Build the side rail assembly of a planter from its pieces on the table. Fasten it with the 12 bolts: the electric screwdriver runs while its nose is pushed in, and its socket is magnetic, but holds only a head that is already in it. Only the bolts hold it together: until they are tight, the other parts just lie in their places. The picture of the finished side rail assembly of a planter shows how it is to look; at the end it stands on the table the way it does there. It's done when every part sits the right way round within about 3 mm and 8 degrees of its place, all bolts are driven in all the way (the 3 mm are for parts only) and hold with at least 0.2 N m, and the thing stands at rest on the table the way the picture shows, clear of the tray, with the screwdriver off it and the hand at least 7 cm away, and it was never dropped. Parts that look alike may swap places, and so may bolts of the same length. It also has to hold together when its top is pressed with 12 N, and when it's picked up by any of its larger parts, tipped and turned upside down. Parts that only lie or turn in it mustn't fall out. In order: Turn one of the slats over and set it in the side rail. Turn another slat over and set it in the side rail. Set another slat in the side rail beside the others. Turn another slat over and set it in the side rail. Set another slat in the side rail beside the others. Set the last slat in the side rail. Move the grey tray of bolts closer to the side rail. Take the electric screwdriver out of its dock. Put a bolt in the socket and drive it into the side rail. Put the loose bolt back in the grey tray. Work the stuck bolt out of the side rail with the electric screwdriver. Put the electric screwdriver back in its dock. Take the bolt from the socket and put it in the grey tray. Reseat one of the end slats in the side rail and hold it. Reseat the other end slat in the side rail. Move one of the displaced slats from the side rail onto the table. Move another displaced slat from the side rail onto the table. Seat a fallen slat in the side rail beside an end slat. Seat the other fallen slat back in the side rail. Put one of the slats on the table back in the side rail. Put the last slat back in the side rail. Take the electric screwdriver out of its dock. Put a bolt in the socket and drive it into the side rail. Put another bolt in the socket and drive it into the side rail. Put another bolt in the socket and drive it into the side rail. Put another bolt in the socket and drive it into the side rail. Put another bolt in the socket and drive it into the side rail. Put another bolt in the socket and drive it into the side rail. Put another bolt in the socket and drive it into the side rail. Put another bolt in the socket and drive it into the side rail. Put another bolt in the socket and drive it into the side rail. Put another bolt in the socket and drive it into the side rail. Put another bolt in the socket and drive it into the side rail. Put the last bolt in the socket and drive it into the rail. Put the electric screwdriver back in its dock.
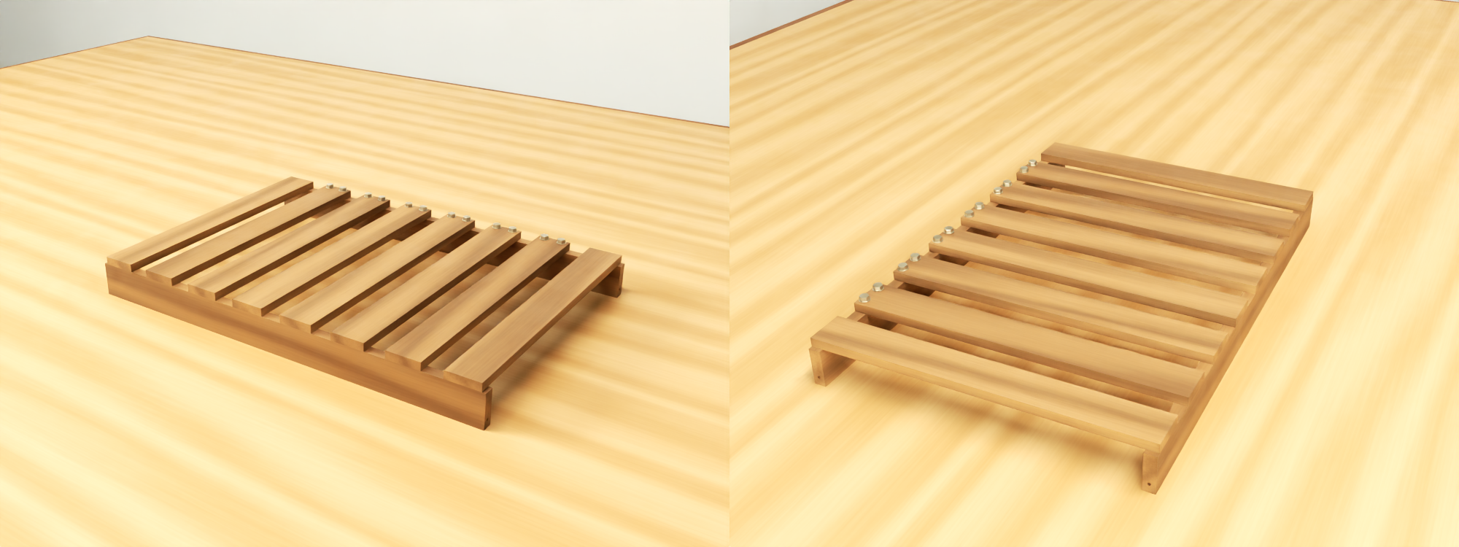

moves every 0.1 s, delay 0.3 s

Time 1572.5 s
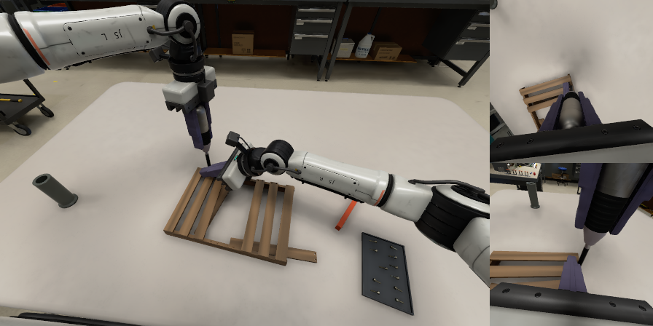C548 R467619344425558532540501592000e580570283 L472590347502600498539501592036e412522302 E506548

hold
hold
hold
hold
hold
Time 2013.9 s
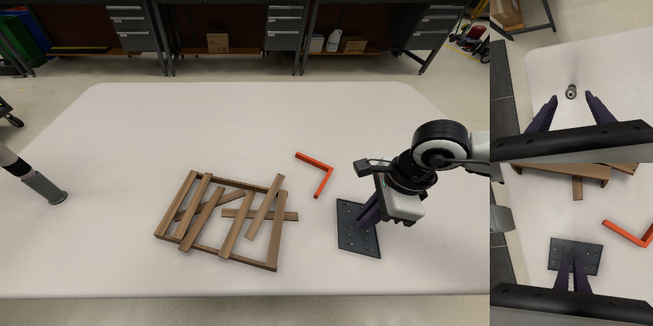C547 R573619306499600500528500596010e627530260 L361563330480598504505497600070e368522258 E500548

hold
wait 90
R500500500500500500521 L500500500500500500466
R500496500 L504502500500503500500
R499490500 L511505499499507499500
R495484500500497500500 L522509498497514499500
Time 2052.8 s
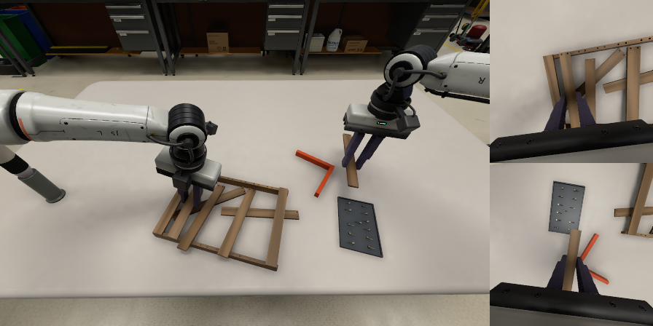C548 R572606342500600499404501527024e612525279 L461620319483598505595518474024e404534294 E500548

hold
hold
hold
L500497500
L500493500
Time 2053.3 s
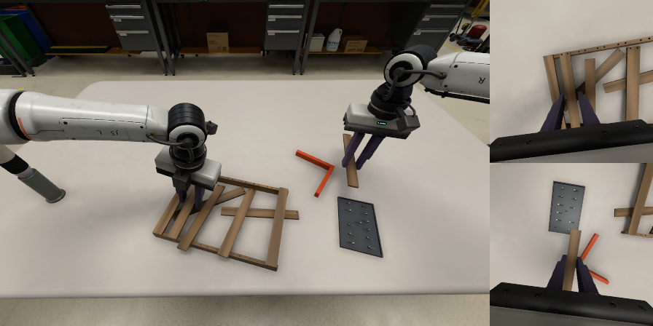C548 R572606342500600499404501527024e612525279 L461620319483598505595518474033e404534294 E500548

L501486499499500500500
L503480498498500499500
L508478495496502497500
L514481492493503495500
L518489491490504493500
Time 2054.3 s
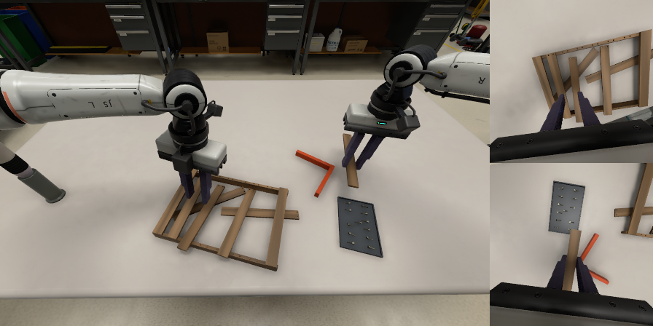C548 R572606342500600499404501527024e612525279 L470608314494599490594502467033e405531294 E500548

hold
hold
hold
hold
hold
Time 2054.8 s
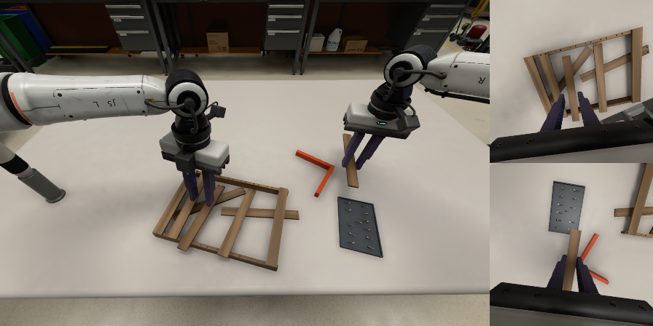C548 R572606342500600499404501527024e612525279 L472609313497599487594499465033e406532294 E500548

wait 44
L500501500
L500504499
L500509498
L499514497
L499518497
L499518497
L500516498
L500512499
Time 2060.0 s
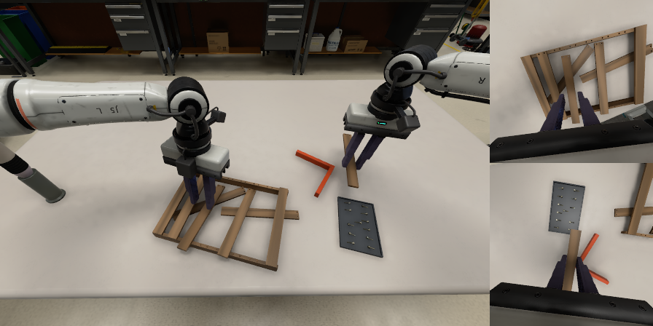C548 R572606342500600499404501527024e612525279 L472612313497599487594499465033e405534294 E500548

L499510499
L500509499
L500507499
L500505500
L500504500
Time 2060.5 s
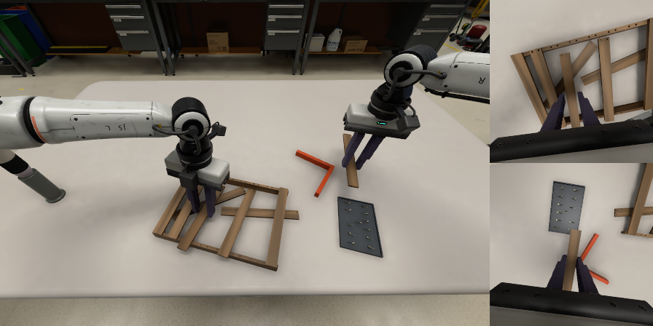C548 R572606342500600499404501527024e612525279 L471621311496599487594499465033e405538294 E500548

hold
hold
L500499500500500500467
hold
L500500500
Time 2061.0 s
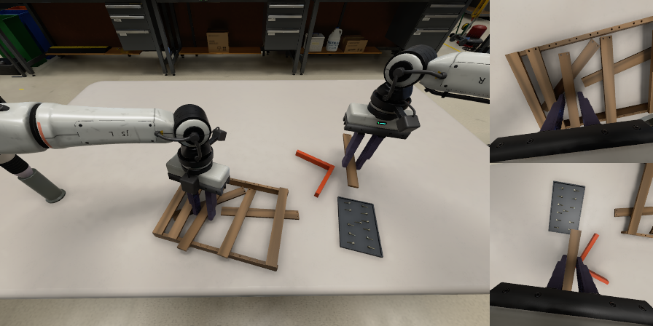C548 R572606342500600499404501527024e612525279 L471623311497599487594499465033e406540294 E500548

hold
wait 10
L500498500
L500494500
L500487500
L499481501
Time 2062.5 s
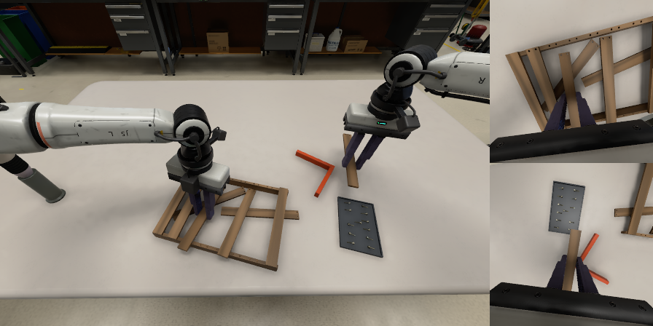C548 R572606342500600499404501527024e612525279 L471623311497599487594499465024e405540294 E500548

L497476501
L491474501500499500500
L482478503501499500500e484485491
L471486505501499500500
L462495507502498500500
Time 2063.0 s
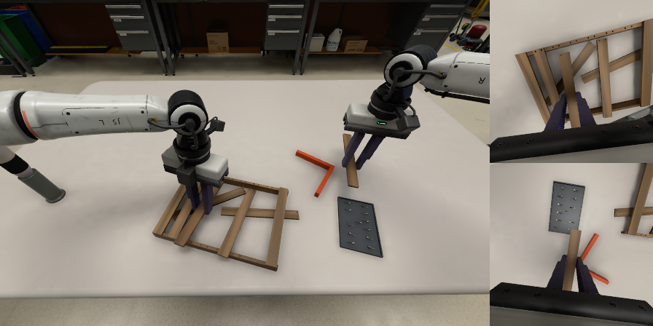C548 R572606342500600499404501527024e612525279 L471615311497599487594499465024e404536294 E500548

L456501508503498499500
L453503508503498499500
L452503507503497500500
L452503507503497500500
L452502508503498499500
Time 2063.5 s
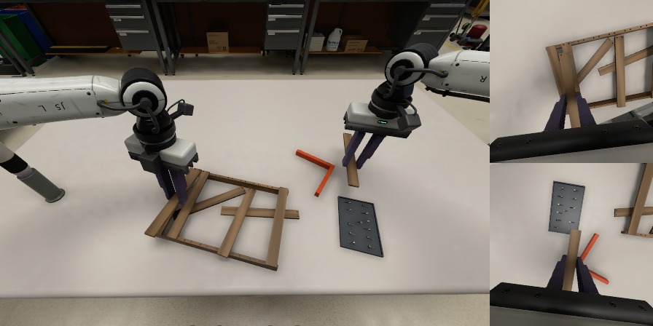C548 R572605342500600499404501527024e612525279 L454608314498600491595499468024e390531285 E500548

L453502509503498499500e478500472
L455504510503498500500
L463509508502498500500
L473515505502499500500
L484520503502499500500
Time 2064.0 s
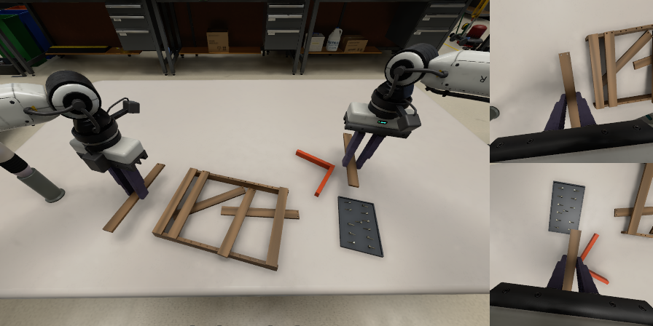C548 R572605342500600499404501527024e612525279 L428610319501600496596498472024e375533269 E500548

L492523501
L498523500
L500521500
L501515500
L501509500
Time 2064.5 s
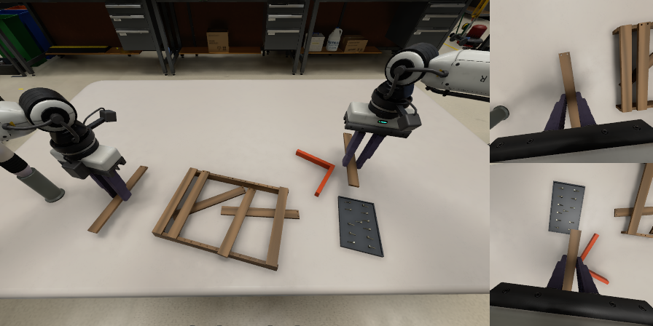C548 R572605342500600499404501527024e612525279 L414618321501600499597499475024e371536263 E500548

L501505500
L500502500
hold
hold
hold
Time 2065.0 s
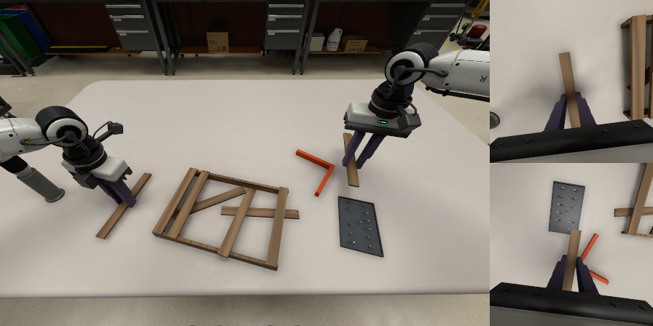C548 R572605342500600499404501527024e612525279 L415626321501600500597499475024e371539263 E500548

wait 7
L500500500500500500515
L500500500500500500512
hold
hold
hold
hold
L500498500
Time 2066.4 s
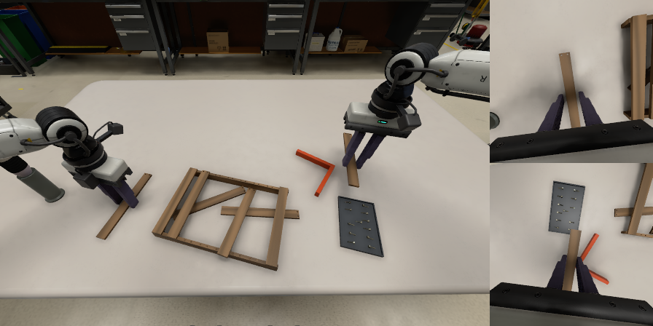C548 R572605342500600499404501527024e612525279 L415626321501600500597499475038e371539263 E500548

L499493500
L501485499
L505478499e500490500
L514475497499501500505
L526477495498502501500
L537482492497502501500
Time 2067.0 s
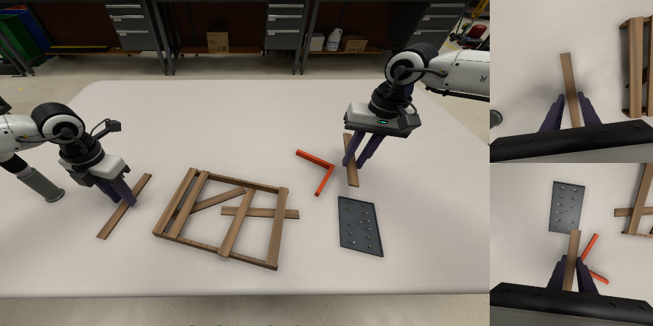C548 R572605342500600499404501527024e612525279 L415623321501600500597499475036e371538263 E500548

L546487491497502501500
L551490490496503501497e525493532
Re500501500 L553491489496503501500
L552491489496503501500e532494531
R500500500 L551491489496503501507
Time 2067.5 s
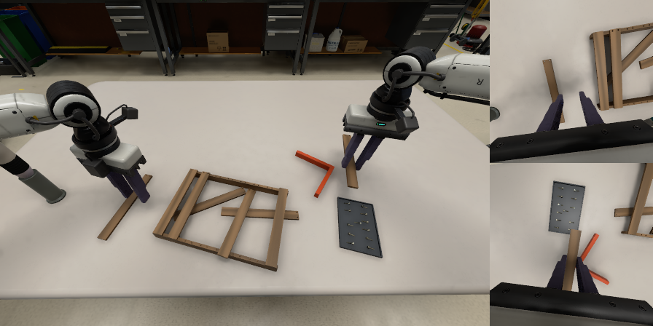C548 R572607342500600498404501527024e612525279 L428613318500600497596499472041e376535271 E500548

L552490491497502501500
L552494492498502500500
L553498494498502500500
L553501496
L552503497
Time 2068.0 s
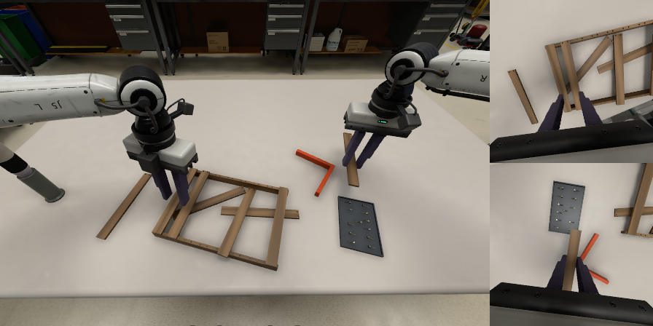C548 R572605342500600499404501527024e612525279 L456607313497599490594500467038e394530288 E500548

L549504497
L539503497
L526502499e522499505
L514502500
L506502500
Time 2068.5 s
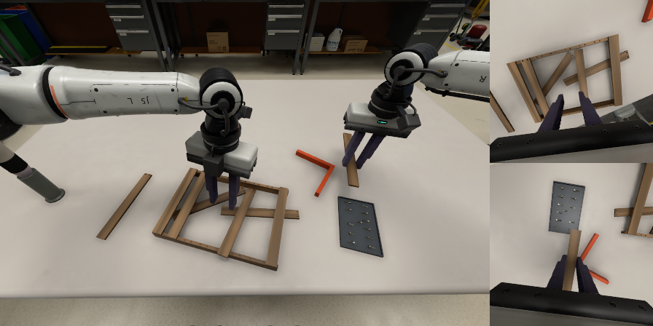C548 R572605342500600499404501527024e612525279 L488607310496599488594500465038e419532299 E500548

L501501500500500499500
hold
hold
hold
hold
